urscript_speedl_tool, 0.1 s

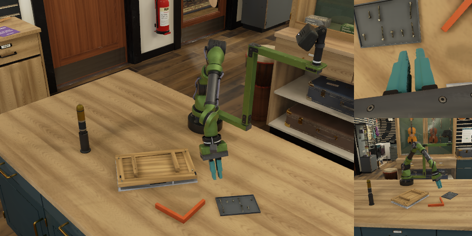R 150 955 1233, 15 95 -29, -98 10 -19, 12. Camera 1051, 0 50 87, 100 0 0

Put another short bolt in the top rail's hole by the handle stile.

speedl(in_tool([0.044, -0.190, 0.077, 0.01, -0.50, 0.13]), a=5)
rq_move(222)
